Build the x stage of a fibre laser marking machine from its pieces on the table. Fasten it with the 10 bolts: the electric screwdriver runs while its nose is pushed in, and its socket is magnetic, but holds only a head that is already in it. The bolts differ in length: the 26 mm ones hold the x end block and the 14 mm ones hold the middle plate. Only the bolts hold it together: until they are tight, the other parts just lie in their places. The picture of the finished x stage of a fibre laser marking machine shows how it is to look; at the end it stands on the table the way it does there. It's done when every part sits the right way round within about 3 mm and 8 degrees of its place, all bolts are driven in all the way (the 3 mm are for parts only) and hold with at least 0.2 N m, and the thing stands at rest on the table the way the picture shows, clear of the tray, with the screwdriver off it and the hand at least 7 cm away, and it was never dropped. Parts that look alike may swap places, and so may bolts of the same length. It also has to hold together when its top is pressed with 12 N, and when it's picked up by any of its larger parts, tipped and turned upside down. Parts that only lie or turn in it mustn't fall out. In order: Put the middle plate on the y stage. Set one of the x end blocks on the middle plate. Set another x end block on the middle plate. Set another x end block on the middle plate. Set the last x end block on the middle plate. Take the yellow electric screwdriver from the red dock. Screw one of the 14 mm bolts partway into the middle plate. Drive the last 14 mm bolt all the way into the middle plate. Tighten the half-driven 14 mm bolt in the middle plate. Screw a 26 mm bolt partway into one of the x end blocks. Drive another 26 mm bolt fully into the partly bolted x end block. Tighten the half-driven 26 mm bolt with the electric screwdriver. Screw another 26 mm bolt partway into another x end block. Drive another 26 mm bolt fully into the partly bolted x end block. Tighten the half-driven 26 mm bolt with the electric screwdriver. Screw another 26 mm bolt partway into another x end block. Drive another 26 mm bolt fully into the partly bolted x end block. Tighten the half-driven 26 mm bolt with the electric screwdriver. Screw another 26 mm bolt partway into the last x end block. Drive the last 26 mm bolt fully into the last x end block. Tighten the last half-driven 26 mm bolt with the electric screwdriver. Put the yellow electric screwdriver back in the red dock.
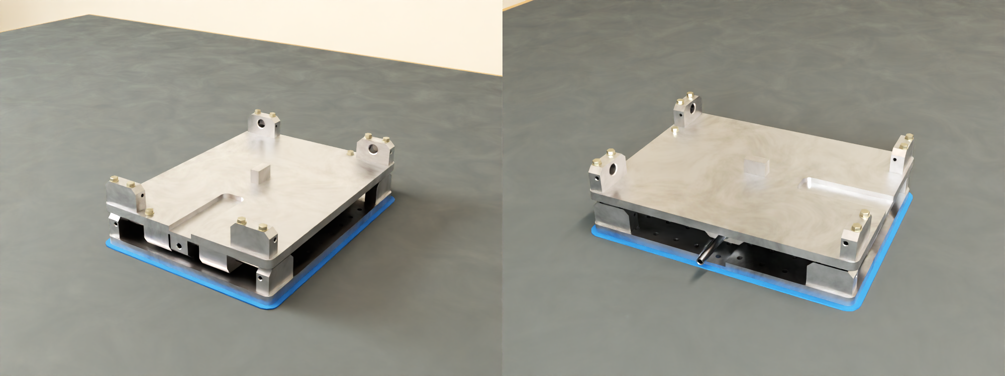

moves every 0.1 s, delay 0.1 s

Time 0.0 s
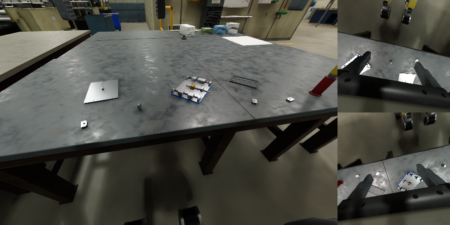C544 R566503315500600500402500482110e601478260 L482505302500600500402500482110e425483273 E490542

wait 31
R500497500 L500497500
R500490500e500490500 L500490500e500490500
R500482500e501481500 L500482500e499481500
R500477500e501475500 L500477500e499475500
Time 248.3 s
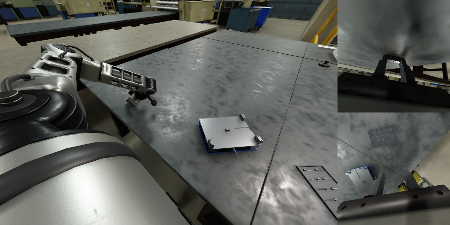C547 R608545259500600500507500400044e613511190 L443613378435571528460500408031e424536334 E544545

L502484498498502500500
L508479496494504501500
L515480492489508503500
L522482490485511504500
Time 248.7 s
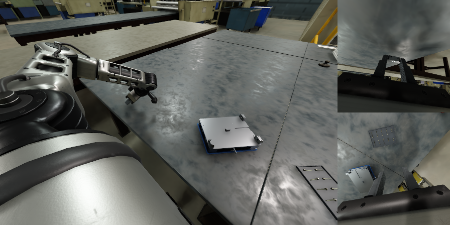C547 R608545259500600500507500400044e613511190 L447605376436572526454491412031e423535333 E544545

L526485487482514505500
L528486486480516505500
L530487484479517505500
L531489483479517505500e522494511
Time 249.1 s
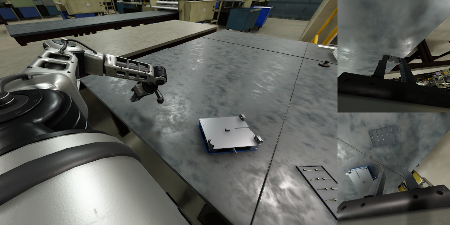C547 R608545259500600500507500400044e613510190 L459599370436574520437463432031e430534337 E544545

L531490483478518505500
L531491483478518504500
L532492483478518504500e526495509
L533492483478518503500e531488509
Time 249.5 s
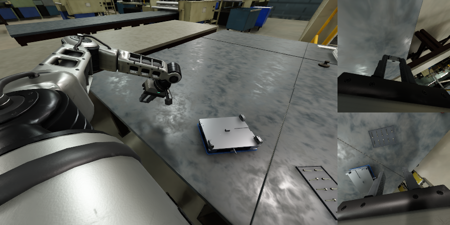C547 R608546259500600500507500400044e613511190 L472596362435575513426441468031e441533341 E544545

Re499503500 L533493483478519503500e533484507
L532495483479519503500e534486506
L532494483479519503500e534488503
L532494483479518503500
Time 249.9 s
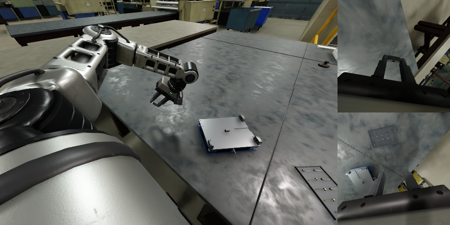C547 R608545259500600500507500400044e613511190 L487593354434575508426434511031e456526343 E544545

L532494483479518503500e535491500
L533494482478519502500
L533495482478519501500e535493496
Re499500499 L532496483478519501500e536491494
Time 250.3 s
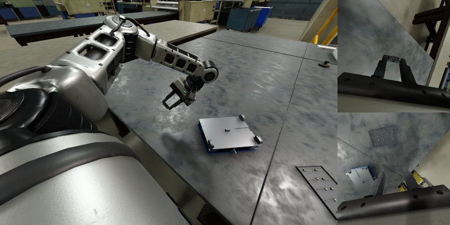C547 R608544259500600500507500400044e613511190 L501589346433574502437442552031e471522343 E544545

L532495484479519501500
L532497483479519501500e534500492
L532501483479520501500e536500489
L533501483479520501500
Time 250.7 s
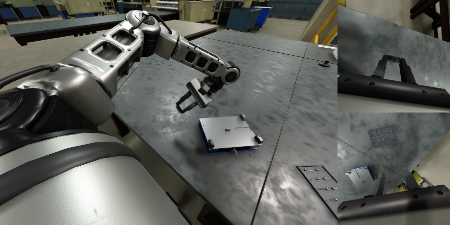C547 R608544259500600500507500400044e613510190 L515588339431573498459463583031e487520339 E544545

L532502483479519501500
L529505484480517501500e532507486
L526507486482516500500e530503485
L518510489486513500500
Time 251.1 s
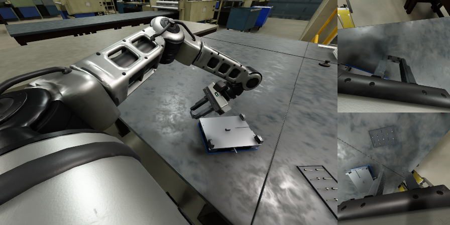C547 R608545259500600500507500400044e613510190 L528590332429570495484490598031e501524333 E544545

L509514493491508500500
L504512497495504500500
hold
hold
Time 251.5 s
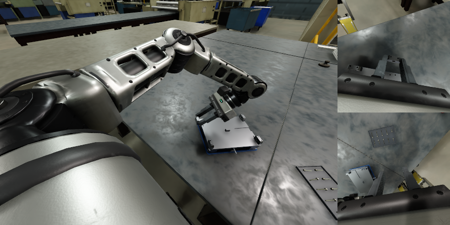C547 R608545259500600500507500400044e613511190 L531595330428570494492500600031e504528331 E544545

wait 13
L500500499
hold
L500500500
hold
hold
hold
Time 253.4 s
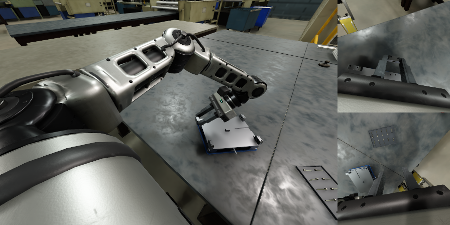C547 R608545259500600500507500400044e613511190 L531595330429570494492499600031e504528331 E544545

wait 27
L504502503
L511505511500500499500
L516509515
L515511513500501499500
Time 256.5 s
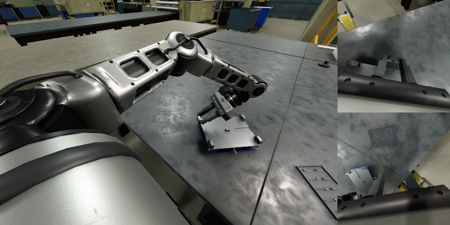C547 R608545259500600500507500400044e613511190 L535597334429570494491500600031e508531328 E544545

L510511509
L507510506
L504509504
L503507503500500499500
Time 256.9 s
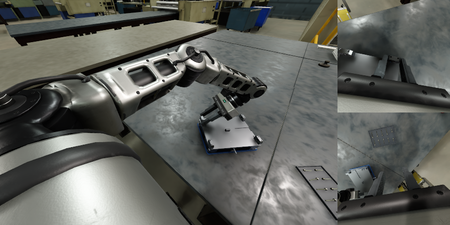C547 R608545259500600500507500400044e613511190 L539601337429571495492500600031e512536325 E544545

L502506502
L501505501
L500504500
hold
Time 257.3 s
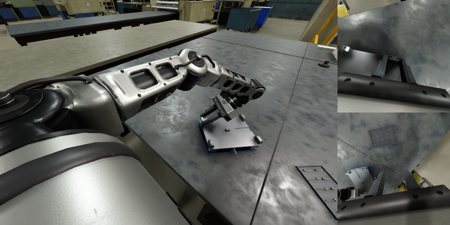C547 R608545259500600500507500400044e613511190 L539603337430571495492500600031e512538324 E544545

L500502500500500500514
L500502500500500500513
hold
hold
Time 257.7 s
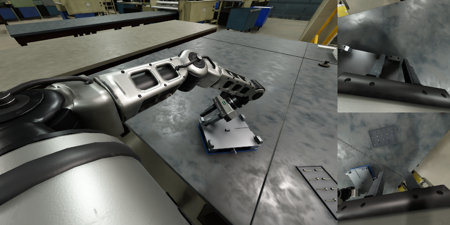C547 R608545259500600500507500400044e613511190 L539604337430571495492500600044e513538324 E544545

hold
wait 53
L501497500
L504489500
L507480500500500499500
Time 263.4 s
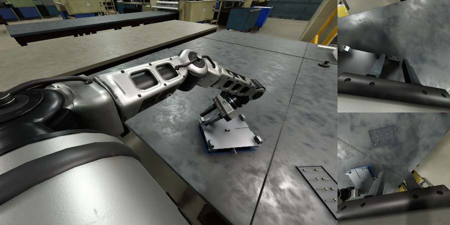C547 R608545259500600500507500400044e613511190 L540602337430571495492500600044e513537324 E544545

L507474499500500497500e498479503
L505470497500499494500
L504467496501498490500
L503464495501498487500
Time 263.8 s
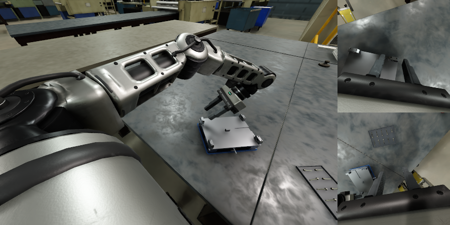C547 R608545259500600500507500400044e613511190 L542589336437577495491500600044e509526327 E544545

L502461493501499484500
L502458490501499481500e464463514
L501455489501499480500
L500454488501499480500
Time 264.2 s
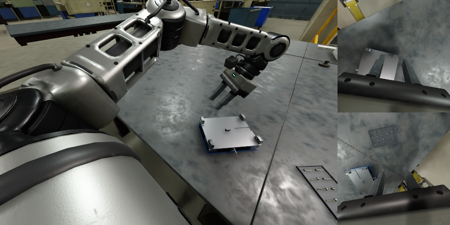C547 R608544259500600500507500400044e613510190 L543570332461592496490500599044e493510334 E544545

L500455486502500479500
L500456485502501479500e462477503
L499456483502502480500
L499462484502502482500
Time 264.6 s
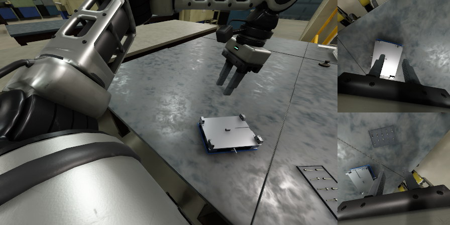C547 R608544259500600500507500400044e613510190 L543550326491600499491500600044e476500335 E544545

L499479491501501490500
hold
L501501500
hold
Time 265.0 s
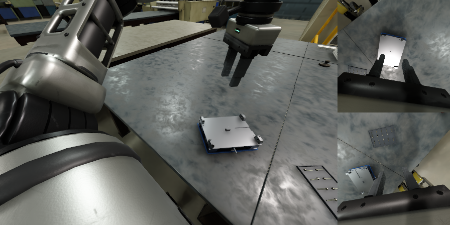C547 R608544259500600500507500400044e613510190 L543545323500600500492500600044e472499335 E544545

hold
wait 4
R500500499 B500500497
R501500497500501500500 L502500499 B500500492
R502500493500502500500 L506500497500501500500 B500500485
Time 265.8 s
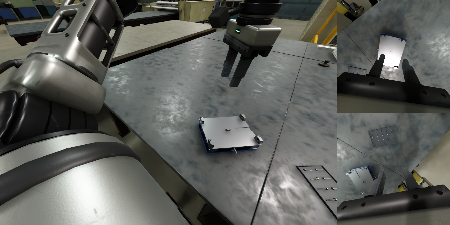C547 R608544259500600500507500400044e613510189 L543545323500600500492500600044e473499335 E544545

R503500490500502500500 L509500495500503500500 B500500478
R504500488500503500500 L511500494500503500500 B500500471
R504500488500503500500 L511500494500503500500 B500500465
R504500488500503500500 L510500494500503500500 B500500459
